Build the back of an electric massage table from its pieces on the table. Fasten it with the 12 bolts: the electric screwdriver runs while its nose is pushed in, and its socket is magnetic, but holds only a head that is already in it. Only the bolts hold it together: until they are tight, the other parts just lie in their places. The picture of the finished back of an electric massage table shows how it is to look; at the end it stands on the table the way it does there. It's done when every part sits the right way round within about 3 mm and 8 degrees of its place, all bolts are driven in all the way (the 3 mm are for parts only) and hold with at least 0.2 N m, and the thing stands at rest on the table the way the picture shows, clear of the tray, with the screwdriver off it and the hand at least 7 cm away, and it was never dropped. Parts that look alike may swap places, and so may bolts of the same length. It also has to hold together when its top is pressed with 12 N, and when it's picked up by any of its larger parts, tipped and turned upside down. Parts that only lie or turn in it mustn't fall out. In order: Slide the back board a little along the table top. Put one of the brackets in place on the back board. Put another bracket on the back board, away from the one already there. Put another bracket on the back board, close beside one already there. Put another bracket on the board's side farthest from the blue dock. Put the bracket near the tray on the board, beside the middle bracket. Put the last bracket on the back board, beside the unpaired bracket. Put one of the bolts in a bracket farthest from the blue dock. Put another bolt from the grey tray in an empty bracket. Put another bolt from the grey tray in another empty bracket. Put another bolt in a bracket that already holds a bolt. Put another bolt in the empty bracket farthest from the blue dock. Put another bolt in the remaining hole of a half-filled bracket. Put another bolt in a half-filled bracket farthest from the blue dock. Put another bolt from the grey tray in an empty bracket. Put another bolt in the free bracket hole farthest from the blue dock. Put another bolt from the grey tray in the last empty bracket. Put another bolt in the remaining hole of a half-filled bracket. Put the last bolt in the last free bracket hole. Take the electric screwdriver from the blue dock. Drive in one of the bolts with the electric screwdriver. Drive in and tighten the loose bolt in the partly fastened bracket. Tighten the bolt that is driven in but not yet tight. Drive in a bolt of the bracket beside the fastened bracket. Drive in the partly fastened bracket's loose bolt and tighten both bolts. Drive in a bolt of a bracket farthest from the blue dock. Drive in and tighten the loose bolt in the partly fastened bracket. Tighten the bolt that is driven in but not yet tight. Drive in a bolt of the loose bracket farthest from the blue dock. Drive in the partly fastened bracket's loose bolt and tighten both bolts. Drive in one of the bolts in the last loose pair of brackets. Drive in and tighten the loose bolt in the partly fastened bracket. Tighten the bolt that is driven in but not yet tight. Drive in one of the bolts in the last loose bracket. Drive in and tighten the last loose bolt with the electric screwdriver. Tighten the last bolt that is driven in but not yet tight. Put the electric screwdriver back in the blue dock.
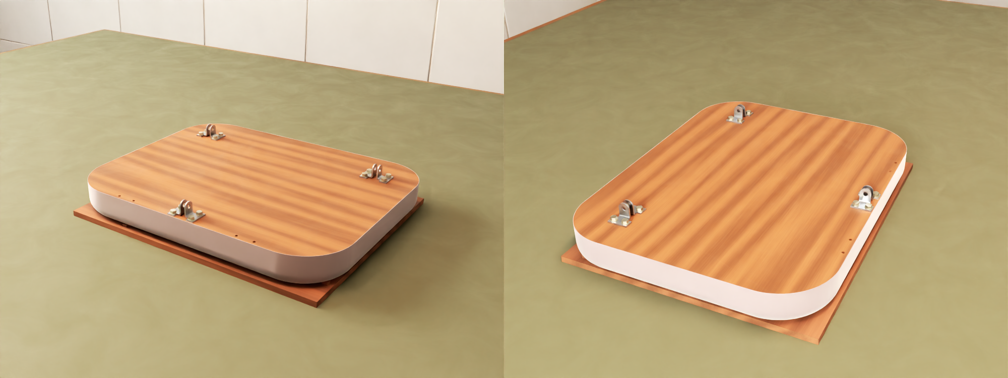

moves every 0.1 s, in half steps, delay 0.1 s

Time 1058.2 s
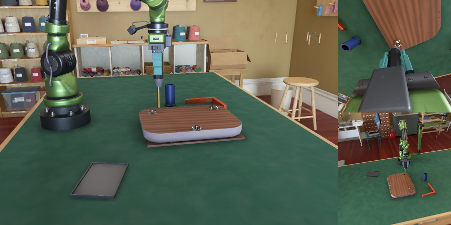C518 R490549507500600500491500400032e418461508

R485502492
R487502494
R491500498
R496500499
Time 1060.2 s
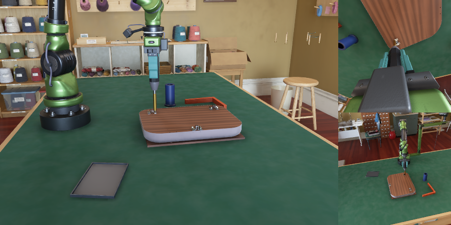C518 R487551505500600500491500400032e417461508

hold
hold
hold
hold
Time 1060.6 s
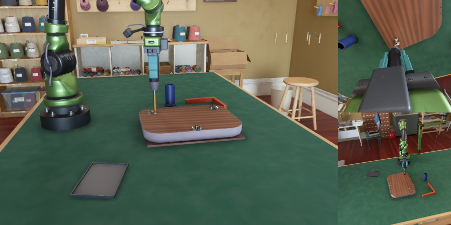C518 R487551505500600500491500400032e417461508

hold
R499502499
R497502497
R497502494
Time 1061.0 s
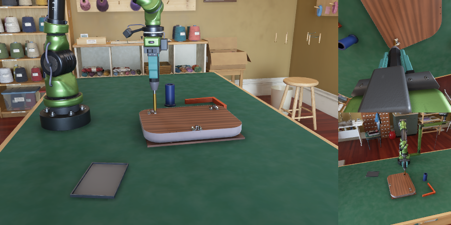C518 R487551505500600501491501400032e416461509

hold
hold
hold
R499502499
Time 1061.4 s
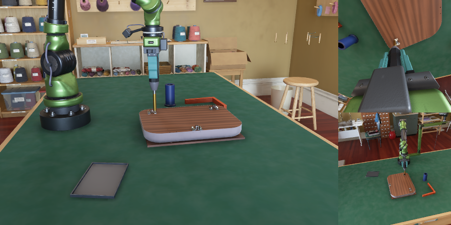C518 R487551505500600501491501400032e416461509

R497502500
R499502501
hold
R500504500
